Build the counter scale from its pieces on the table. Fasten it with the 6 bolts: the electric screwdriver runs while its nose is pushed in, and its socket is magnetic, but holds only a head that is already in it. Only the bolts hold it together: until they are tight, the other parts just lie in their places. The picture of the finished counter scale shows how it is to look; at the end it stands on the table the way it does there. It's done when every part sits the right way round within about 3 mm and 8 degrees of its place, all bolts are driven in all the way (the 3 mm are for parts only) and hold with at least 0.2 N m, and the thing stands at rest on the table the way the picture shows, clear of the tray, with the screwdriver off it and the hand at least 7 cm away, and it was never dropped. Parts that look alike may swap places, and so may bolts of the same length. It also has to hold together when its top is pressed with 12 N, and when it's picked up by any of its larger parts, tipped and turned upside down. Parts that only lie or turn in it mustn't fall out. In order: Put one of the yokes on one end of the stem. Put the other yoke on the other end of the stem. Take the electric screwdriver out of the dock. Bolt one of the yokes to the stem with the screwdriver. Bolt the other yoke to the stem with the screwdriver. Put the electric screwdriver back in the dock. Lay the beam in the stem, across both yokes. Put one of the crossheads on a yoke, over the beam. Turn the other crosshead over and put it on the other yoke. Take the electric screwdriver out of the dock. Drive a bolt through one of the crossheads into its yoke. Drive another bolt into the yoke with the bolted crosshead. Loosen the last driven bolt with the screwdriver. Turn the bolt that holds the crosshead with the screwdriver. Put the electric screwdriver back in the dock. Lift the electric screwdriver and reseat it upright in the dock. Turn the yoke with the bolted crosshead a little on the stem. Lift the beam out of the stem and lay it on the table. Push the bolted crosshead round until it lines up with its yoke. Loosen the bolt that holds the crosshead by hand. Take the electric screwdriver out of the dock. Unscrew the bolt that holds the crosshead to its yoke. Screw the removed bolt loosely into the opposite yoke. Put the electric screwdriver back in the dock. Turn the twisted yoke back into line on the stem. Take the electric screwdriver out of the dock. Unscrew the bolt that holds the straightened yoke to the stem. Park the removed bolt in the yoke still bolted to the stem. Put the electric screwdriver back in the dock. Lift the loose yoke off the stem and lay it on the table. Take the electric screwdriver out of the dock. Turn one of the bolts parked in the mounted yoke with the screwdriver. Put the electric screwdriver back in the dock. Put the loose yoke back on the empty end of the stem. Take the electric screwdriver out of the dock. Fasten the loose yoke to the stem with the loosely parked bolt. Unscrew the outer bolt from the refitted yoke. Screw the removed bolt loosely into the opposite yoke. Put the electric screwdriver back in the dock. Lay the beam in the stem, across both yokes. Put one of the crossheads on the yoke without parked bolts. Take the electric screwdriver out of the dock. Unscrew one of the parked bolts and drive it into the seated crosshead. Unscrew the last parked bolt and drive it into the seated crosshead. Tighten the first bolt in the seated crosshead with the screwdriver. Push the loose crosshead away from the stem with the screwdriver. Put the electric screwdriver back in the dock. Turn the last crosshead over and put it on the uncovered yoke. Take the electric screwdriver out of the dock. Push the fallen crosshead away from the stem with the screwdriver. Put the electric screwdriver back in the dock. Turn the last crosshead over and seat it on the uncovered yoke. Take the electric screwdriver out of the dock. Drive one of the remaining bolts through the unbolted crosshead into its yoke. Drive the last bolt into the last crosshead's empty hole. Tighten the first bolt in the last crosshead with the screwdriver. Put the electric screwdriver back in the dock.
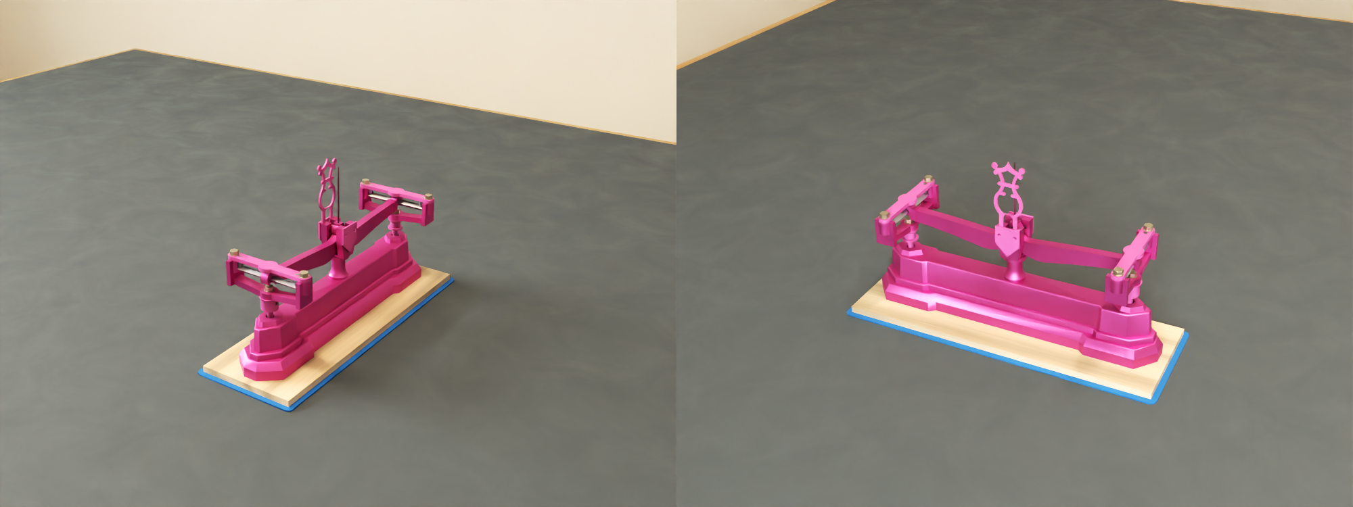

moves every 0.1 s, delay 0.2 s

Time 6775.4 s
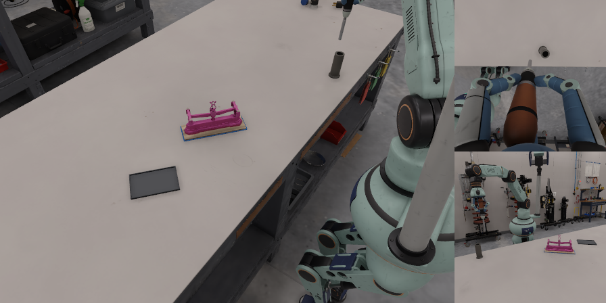C546 R603629550495600500592505540022t500475644i514507642m486508642e604565461

Rt499529484 B501475501
Rt499529484 B501481501
Rt499529484 B500487500
Rt499529484 B500494500
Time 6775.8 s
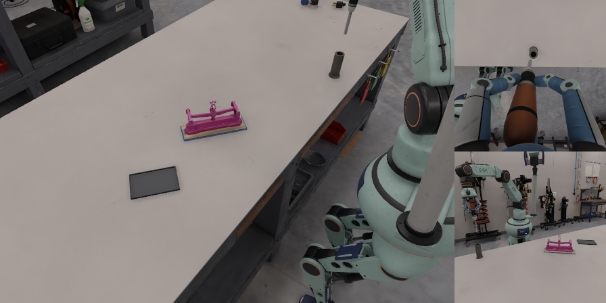C546 R610629561495600499591505540022t500475644i514507642m486508642e613565474

Rt499529484
Rt499529484
Rt499529484
Rt499529484
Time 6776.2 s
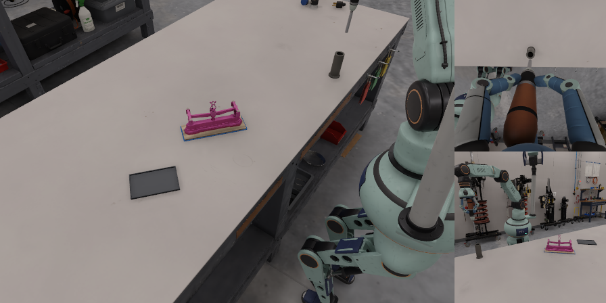C546 R611629562495600499591505540022t500475644i514507642m486508642e614565475

Rt499529484
Rt499529484
Rt499529484
Rt499529484
Rt499529484
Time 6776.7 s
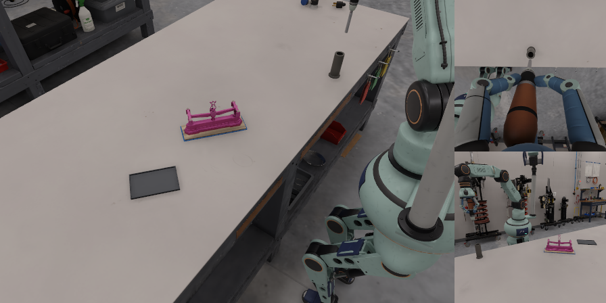C546 R611629562495600499591505540022t500475644i514507642m486508642e613565475

Rt499529484
Rt499529484
Rt499529484
Rt499529484
R500501500t499529484i491489493m520475480
R500505500t499529484
R499511500t499529484
R499518501t499529484i490489493
R500522501t499529484
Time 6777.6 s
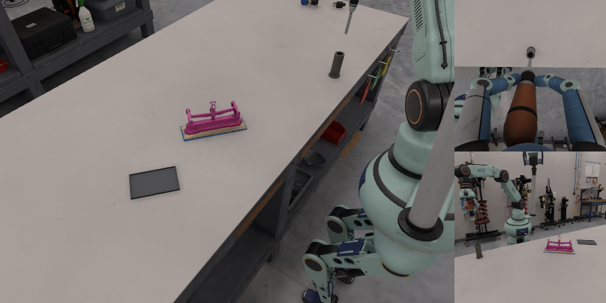C546 R611632562495600499591505540022t500474644i514507642m487508642e613566475

R500523501t499529484
R499519500t499529484
R499513500t499529484
R500507499t499529484
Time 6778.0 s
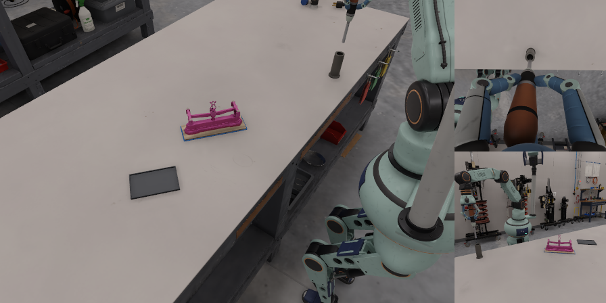C546 R611642562495600499591505540022t500474644i514507643m487508642e613567476

Rt499529484
Rt499529484
Rt499529484
Rt499529484
Rt499529484
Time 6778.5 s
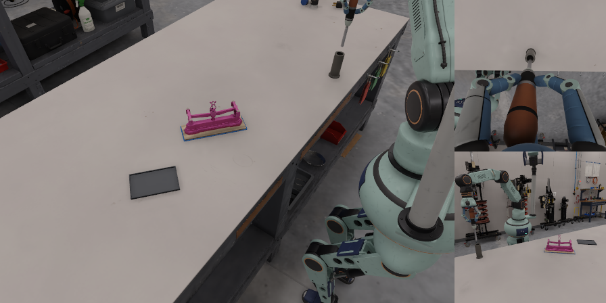C546 R611644562495600499591505540022t500474644i514507643m487508642e613567476

R500499500t499529484
Rt499529484
Rt499529484
Rt499529484
Rt499529484i490489492m519475480
Rt499529484
Rt499529484
Rt499528484
Rt499528484
Rt499529484
Rt499529484
Rt499528484
Rt499528484
Rt499529484
Rt499529484
Rt499528484
Rt499528484
Rt499529484
Rt499529484
Rt499528484
Rt499528484
Rt499529484
Rt499529484
Rt499528484
Rt499528484
Rt499529484
Rt499529484
R500501500t499528484
R500504500t499528484
R500505500t499529484
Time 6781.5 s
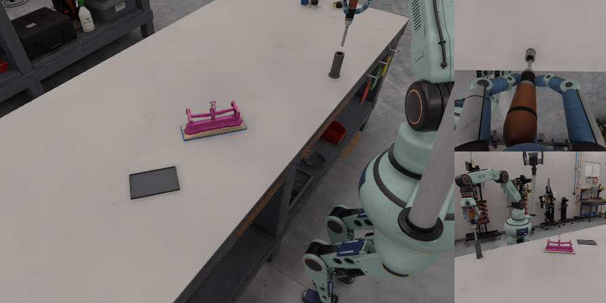C546 R611644562495600499591505540022t500474644i514507642m486508642e613567476

R500505500t499529484
R500504499t499528484
R499504499t499528484
R499504500t499529484
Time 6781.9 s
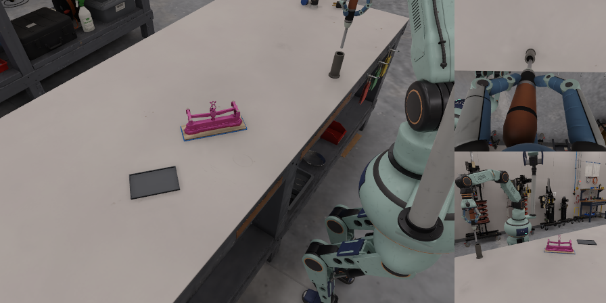C546 R611646562495600499591505540022t500474644i514507642m486508642e613568477

R500505500t499529484
R500505500t499528484
R500505499t499528484
R499505499t499529484
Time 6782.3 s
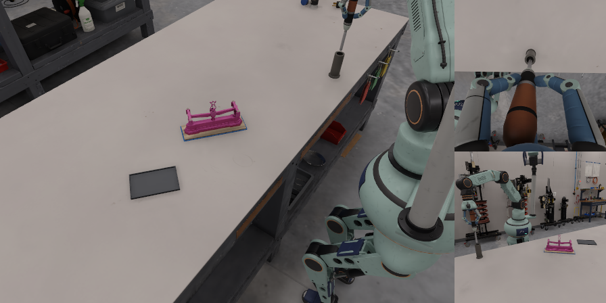C546 R611649562495600499591505540022t500474644i514507642m486508642e613568477

R499504499t499529484
R500504500t499528484
R501504500t499528484
R501504500t499529484
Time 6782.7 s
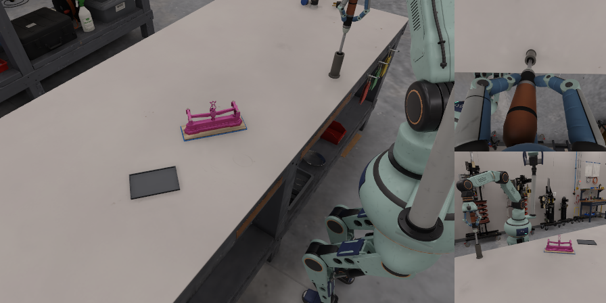C546 R610651562495600499591505540022t500474644i514507642m486508642e612568477

R500504499t499529484
R500505499t499528484
R500504500t499528484
R500502500t499529484
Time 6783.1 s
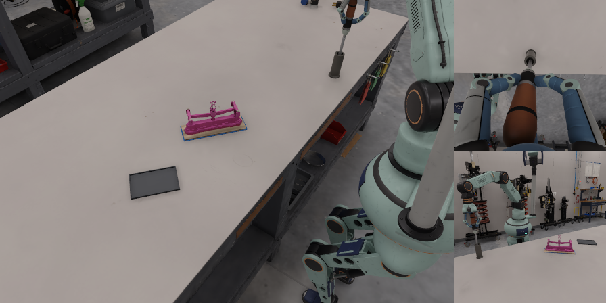C546 R610653562495600499591505540022t500474644i514507642m486508642e612569478

Rt499529484
Rt499528484
Rt499528484
Rt499529484
Rt499529484
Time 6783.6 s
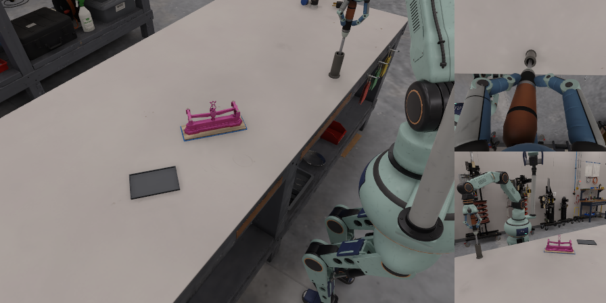C546 R611655562495600499591505540022t500474644i514507642m486508642e612569478

Rt499528484
Rt499528484
Rt499528484
R500501500t499529484m519476480
R500505500t499529484
R500510500t499529484
R500516500t499528484
R500521500t499528484
R500525499t499529484
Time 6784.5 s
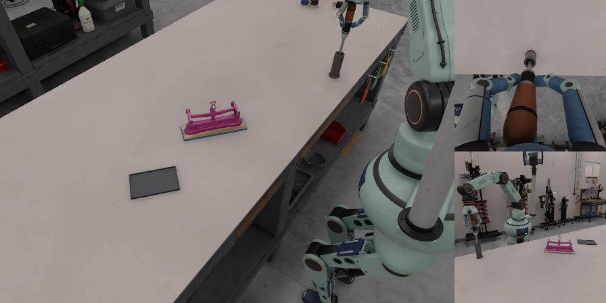C546 R611657562495600499591505540022t500474644i514507642m486508642e612570479

R500524499t499529484
R500522499t499529484
R500516500t499529484
R500510500t499529484
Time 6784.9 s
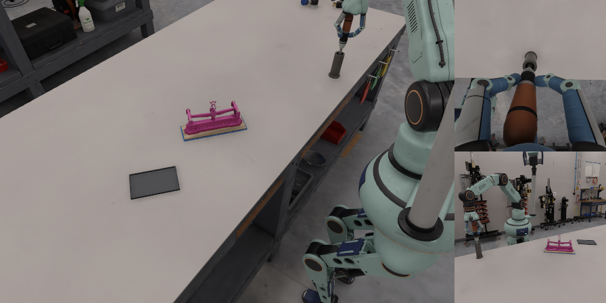C546 R611669562495600499591505540022t500474644i514507642m486508642e612574482

R500505500t499529484
Rt499528484
Rt499528484
Rt499529484
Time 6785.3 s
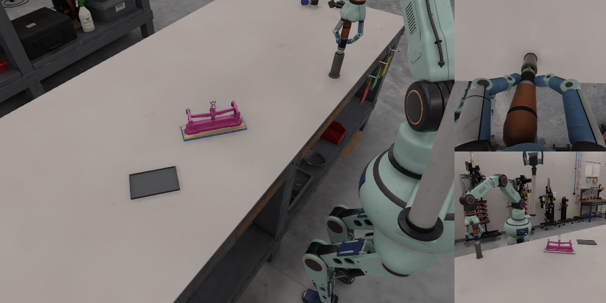C546 R611673562495600499591505540022t500475644i514507642m486508642e612575483

Rt499529484
Rt499529484
Rt499528484
Rt499528484
R500500500t499529484
R500501500t499529484
R500502500t499529484
R500503499t499528484
R499503499t499528484
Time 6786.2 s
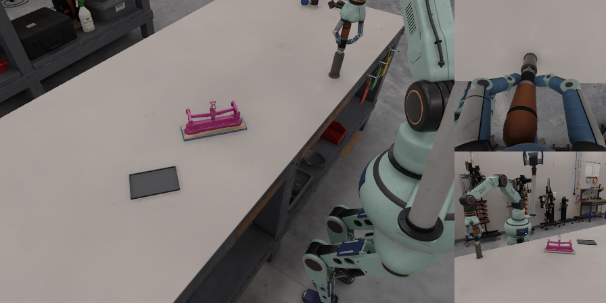C546 R611674562495600499591505540022t500475644i514507642m486508642e612575483

R500504500t499529484
R500504500t499529484i489488492
R500504500t499529484
R500504500t499529484
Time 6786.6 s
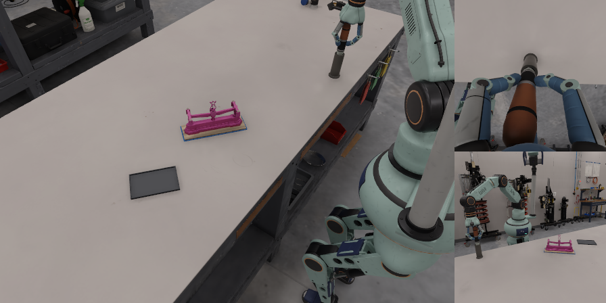C546 R611676562495600499591505540022t500475644i514507642m486508642e612576483

R500499500t499528485m519476481
Rt499527486
Rt499528485
Rt499529484i489489492
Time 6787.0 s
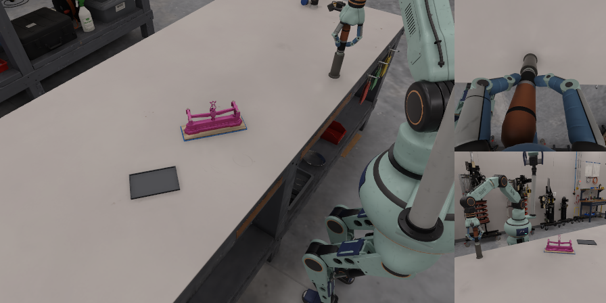C546 R610676562495600499591505540022t500474644i514507642m487508641e612576483

Rt499529484
Rt499529484
Rt499529484
Rt499529484
Rt499529484
R500500500t499521490i492492495m514482488
Rt500506498i498498499m504494498
Rt500499500i501501500m499500500
Rt500497500i503502500m497501500
Rt500495500i506503501m494503501
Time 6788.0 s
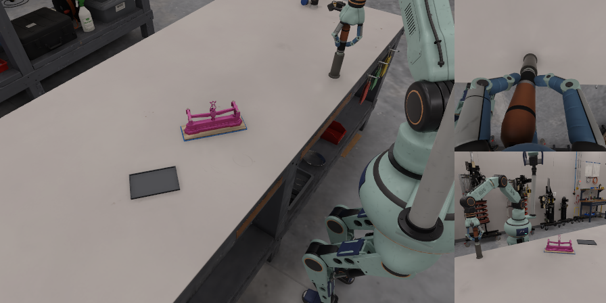C546 R611676562495600500591505540025t500472645i515507643m486509642e612576483

Rt500488501i515509503m484508503
Rt500491501i514509503m484509503
Rt500496501m489506503
Ri505504501m495503502
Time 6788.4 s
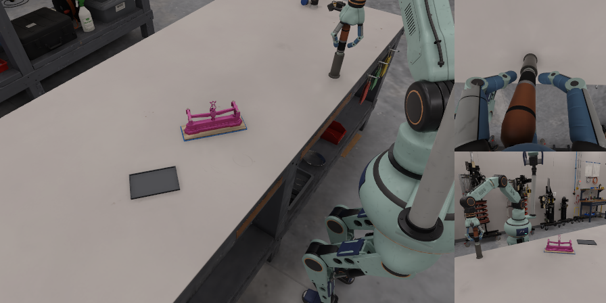C546 R610676562495600499591505540051t500462646i527515645m473516645e612576483

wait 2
Rm499501500
hold
R500497500
R499494499
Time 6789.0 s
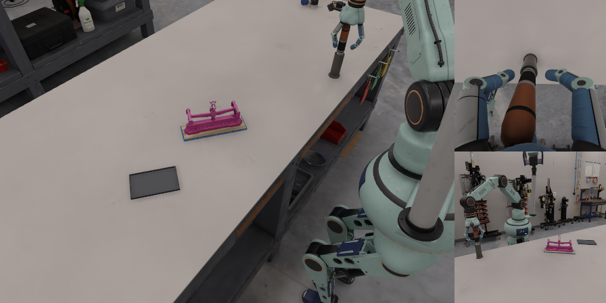C546 R610676562495600499591505540059t500462646i532519646m467519647e612576483

R500489499
R500482500
R500474501
R500468501
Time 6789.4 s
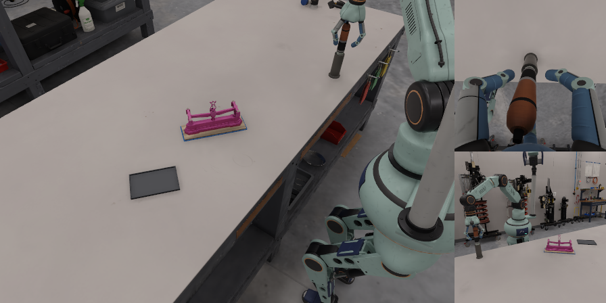C546 R610672561495600499591505540059t500462646i532519646m467519647e612575483

R500463500
R500461499500501500500
R500463500
R500471500
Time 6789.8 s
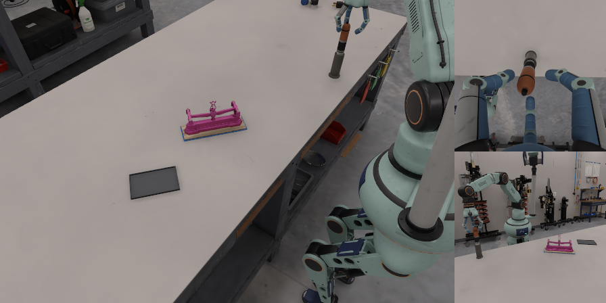C546 R610657562495600500591505540059t500462646i532519646m467519647e612570479

R501480500
R501488499
hold
hold
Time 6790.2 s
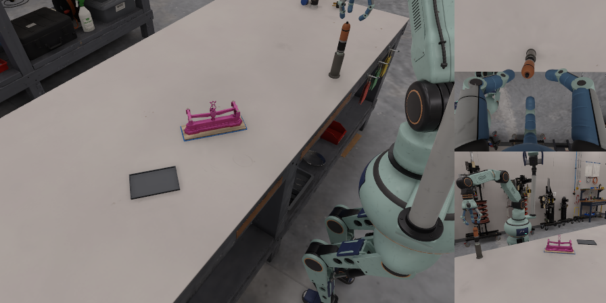C546 R611645561495600500592505540059t500462646i532519646m467519647e613567476

hold
hold
hold
hold
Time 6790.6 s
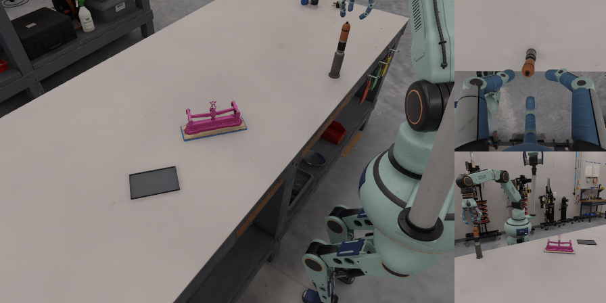C546 R611645561495600500592505540059t500462646i532519646m467519647e613566476

hold
hold
hold
hold
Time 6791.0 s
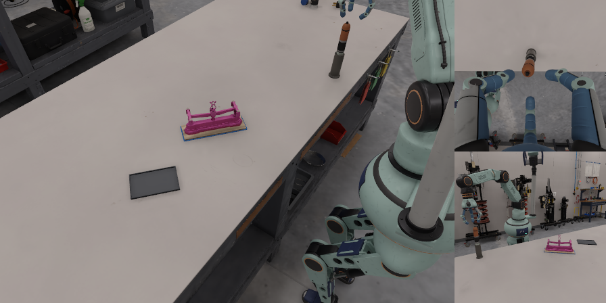C546 R611645561495600500592505540059t500462646i532519646m467519647e613567476

done
